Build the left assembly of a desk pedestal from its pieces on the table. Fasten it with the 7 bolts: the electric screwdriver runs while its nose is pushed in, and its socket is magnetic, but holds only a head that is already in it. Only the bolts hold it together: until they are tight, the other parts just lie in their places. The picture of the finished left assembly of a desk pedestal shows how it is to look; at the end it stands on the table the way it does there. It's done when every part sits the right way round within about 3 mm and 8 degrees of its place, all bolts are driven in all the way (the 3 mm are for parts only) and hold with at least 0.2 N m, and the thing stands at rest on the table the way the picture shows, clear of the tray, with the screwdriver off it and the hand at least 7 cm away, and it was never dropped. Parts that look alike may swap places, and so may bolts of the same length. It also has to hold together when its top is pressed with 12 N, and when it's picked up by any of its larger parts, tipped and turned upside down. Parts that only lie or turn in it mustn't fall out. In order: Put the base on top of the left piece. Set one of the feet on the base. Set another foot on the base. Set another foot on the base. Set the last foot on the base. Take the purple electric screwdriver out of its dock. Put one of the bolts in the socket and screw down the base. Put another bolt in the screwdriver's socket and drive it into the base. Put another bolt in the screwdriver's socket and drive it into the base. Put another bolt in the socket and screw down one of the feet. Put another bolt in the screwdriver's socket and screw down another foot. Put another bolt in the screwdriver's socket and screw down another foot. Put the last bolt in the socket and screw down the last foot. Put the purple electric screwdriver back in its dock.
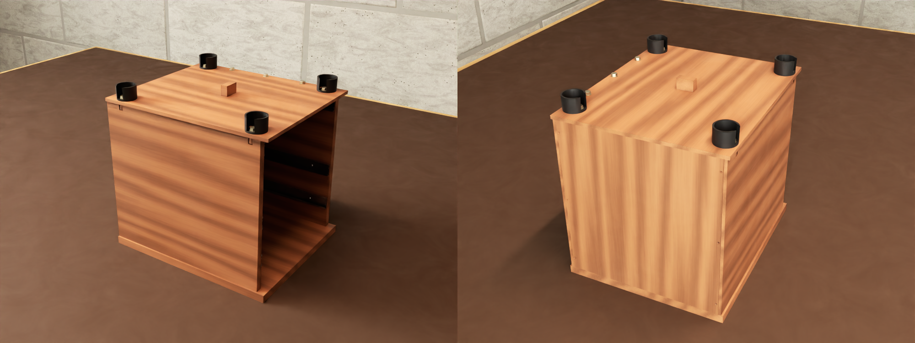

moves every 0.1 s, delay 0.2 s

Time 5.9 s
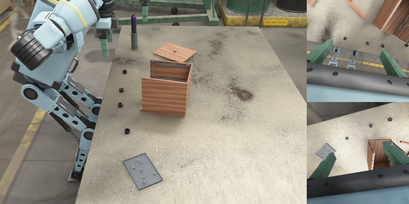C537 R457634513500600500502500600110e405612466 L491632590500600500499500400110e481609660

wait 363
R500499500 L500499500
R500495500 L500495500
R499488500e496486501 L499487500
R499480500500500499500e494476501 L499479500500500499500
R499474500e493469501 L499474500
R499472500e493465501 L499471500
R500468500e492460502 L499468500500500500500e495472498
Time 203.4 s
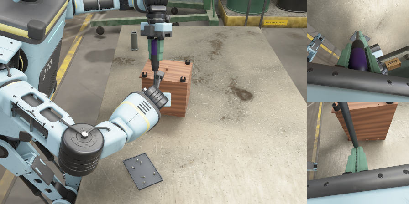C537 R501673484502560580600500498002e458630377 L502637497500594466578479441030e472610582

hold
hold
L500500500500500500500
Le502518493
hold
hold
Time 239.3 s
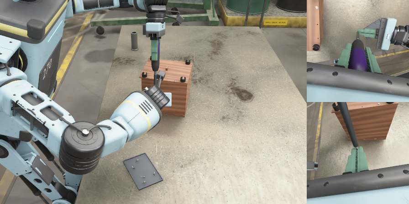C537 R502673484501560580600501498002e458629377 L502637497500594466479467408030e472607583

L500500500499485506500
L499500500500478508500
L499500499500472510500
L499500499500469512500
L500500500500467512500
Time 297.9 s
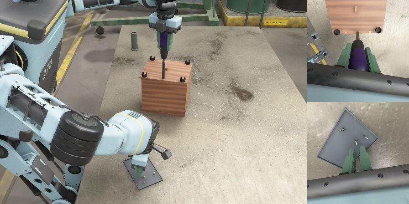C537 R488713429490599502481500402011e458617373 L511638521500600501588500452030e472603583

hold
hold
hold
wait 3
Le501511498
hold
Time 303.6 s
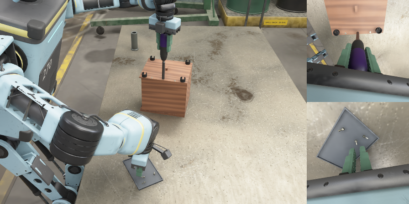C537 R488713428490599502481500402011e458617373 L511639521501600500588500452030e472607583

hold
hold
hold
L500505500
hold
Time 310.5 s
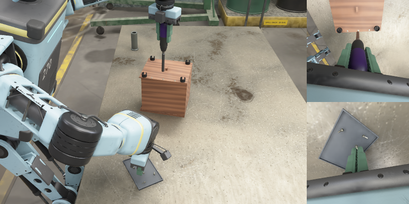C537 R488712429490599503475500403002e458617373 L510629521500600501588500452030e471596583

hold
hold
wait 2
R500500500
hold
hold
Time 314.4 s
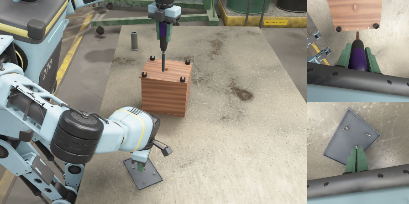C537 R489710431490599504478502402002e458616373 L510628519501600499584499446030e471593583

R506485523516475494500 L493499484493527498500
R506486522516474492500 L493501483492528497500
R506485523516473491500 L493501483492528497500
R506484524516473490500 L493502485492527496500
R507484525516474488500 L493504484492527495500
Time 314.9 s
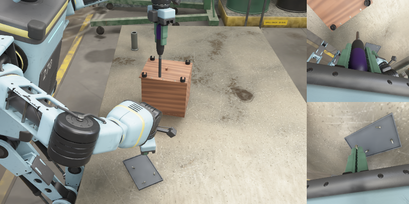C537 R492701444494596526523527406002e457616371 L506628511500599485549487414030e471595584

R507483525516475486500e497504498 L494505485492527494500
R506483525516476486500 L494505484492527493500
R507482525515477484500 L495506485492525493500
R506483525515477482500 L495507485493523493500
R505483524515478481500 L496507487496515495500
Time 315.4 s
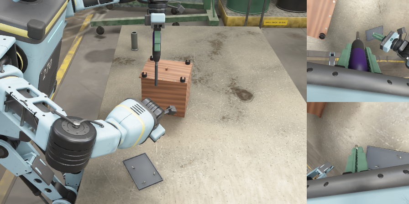C537 R496691458497585552570539440002e455619370 L503631502499595470498470405030e471602584

R505484522515479480500 L497506490498506498500
R505484522514479479500 L499503494499502500500
R505484522514481478500 Le500497500
R506481526512485481500 L500499500500500500500
R506479529509489485500
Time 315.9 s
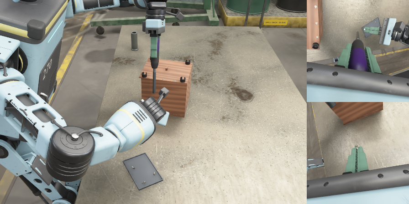C537 R499683469501570571596520479002e453626370 L502634497499594465478466409030e472606583

R504482525505494492500
R501488517
R500493509500500499500
hold
hold
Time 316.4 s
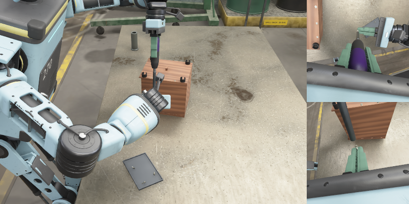C537 R501673483502559581600500498002e456630375 L502634497499594465478466409030e472605583

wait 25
L500500501
L500502501
L500504500
L500506499
R500499500 L500505498
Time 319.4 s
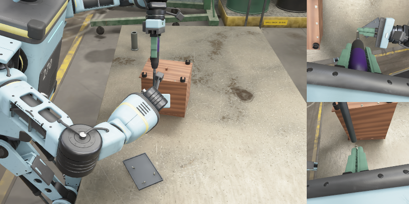C537 R501673483502559581600500498002e457629375 L502634497499594465478466409030e472605583

L500504498
L500502498
L500501499
L500501500
hold
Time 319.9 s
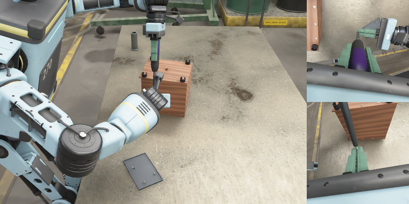C537 R501673483502559580600500498002e457629375 L502637496499594465478466409030e472607583

L499501501
L499500500
hold
L499500499
L500500499500498501500
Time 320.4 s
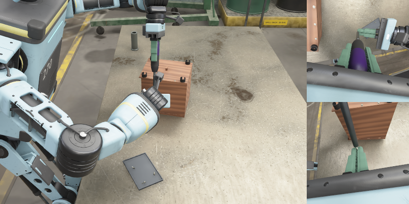C537 R501673483502560580600500498002e457629375 L502637496499594465478465409030e472607583

L500500499500494503500
L501500500500489505500
L500500500500485506500
L499500500500480507500
L499500500501474510500
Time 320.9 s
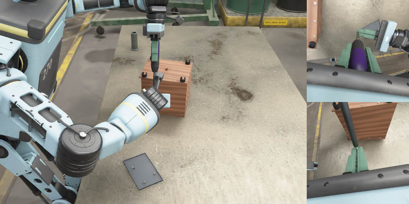C537 R501673483502559581600499498002e457629375 L502637496499594465488465407030e472607583

L499500500501469512500
L499500500501467512500
L499500500501466513500
L500500501500466513500
L500500500500468512500
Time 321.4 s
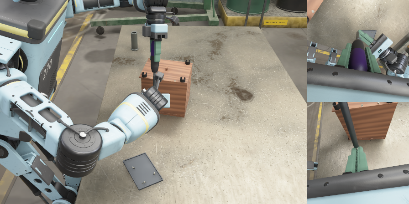C537 R501673483502559580600500498002e457629375 L502637496499594466541469414030e472606583

L499500500501471511500
L499499500500479508500
hold
L500500500
L500500500500500501500
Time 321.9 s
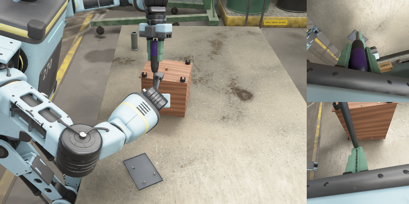C537 R501673483502559580600500498001e457629375 L502638496499594466585482451030e472605583

hold
hold
Le503528491
hold
hold
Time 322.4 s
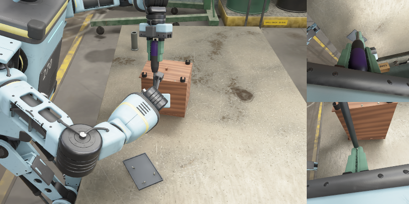C537 R501673483502559580600500498002e457629375 L502638496499594466586483452030e472605583

hold
hold
hold
hold
hold
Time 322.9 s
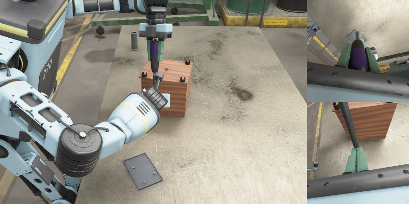C537 R501673483502559580600500498002e457629375 L502638496499594466586483452030e473612581

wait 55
R500500500500500500515
R500500500500500500511
hold
hold
hold
R499504496 L500493502
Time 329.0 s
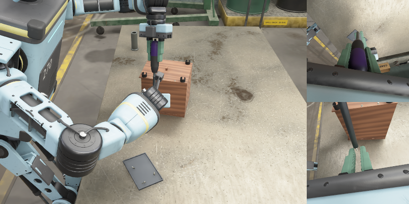C537 R501673483502559580600500498013e457629375 L502638496499594466586484452030e473612581

R499510491 L501487506
R498517481497502503500 L509483518502500500500
R495522470493505507503e491495486 L519484531505500500500
R494523465488509512500 L526485540506499500500
R494522464482513516500 L529486544508499499500
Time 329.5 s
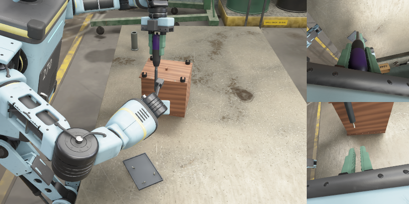C537 R500679477502562578600503495013e455631373 L504632502499595468586485451030e472610583

R493521462479515517495 L531488546509499499500
R492522459478517517494 L531491546509499500500e496478506
R492523457478519515500 L531494546508499500500
R492522457478520513500e501483498 L530495546508499499500e495478503
R491520458477520512500 L530497545509499499500
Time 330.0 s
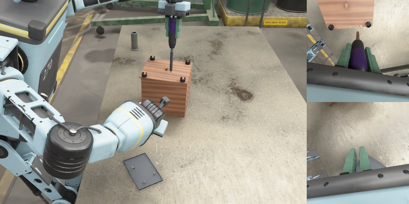C537 R496691455498585552590524464009e453622368 L520626527499598482587493451030e470601587

R491519458477520510500 L530498545509499499500
R491521460477521508500 L528506541508500499500
R494519463477522506500 L524508535507500499500
R494520466480519504500 L515511523505500499500
R493523468485514503500 L507514510
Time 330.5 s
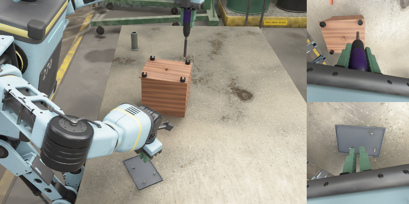C537 R492702433494599513563514424009e454616368 L536627551500600497587499451030e470594585

R494521478491508502500 L502511502
R498516491496503500500 L500504500
R499510497
hold
hold
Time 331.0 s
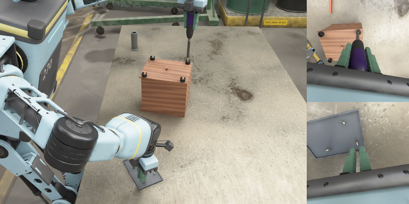C537 R490713421491599495547500412009e455619370 L539632555500600500587500451030e470596585

hold
hold
hold
hold
hold
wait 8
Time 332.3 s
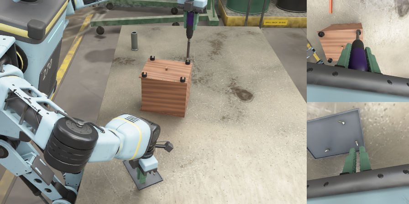C537 R489713421491599495547500412009e455619370 L539632555500600500587500451030e470596585

hold
hold
hold
hold
hold
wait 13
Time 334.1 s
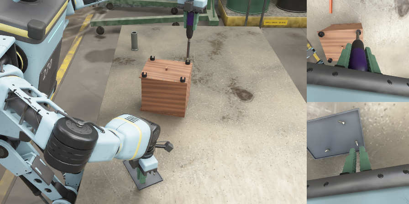C537 R489713421491599495547500412009e455619370 L539632555500600500587500451030e470596585

hold
L501500499
L502502499
L501505500
L500508500
L500507500
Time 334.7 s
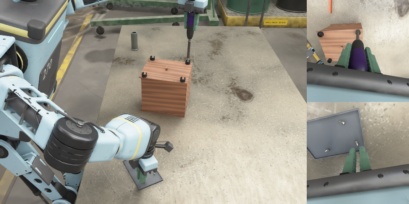C537 R489713421491599495547500412009e455619370 L539633555500600500587500451030e471596584

L500504500
R500500500 L500502500
hold
L500500501
L500500502
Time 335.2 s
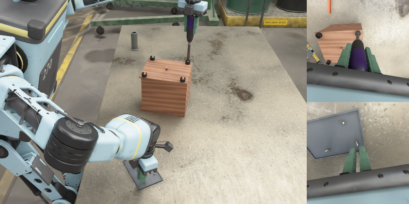C537 R489713421491599495547500412009e455619370 L539636555500600500587500451030e471598585

L499500501
L498500500
L498500499
L499500498
R500500500 L501500498
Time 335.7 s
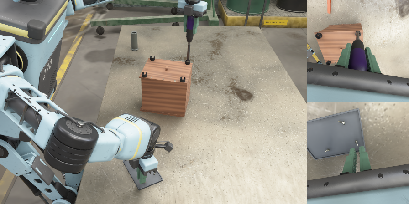C537 R490713421491599495547500412009e455619370 L539636555501600500587499451030e470598586

L502500499
L501500500
L500500501
L499500501
hold
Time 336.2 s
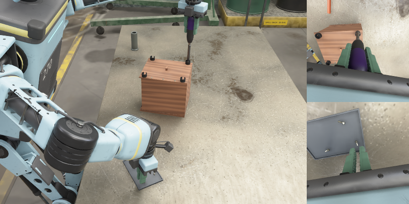C537 R490713421491599495547500412009e455619370 L540637555500600500587500451030e471598585

L499500500
hold
hold
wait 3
Le501504498
hold
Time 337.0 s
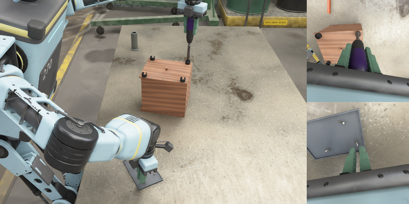C537 R490713421491599495547500412009e455619370 L539637555500600500587500451030e470598586

L500500499
hold
hold
hold
hold
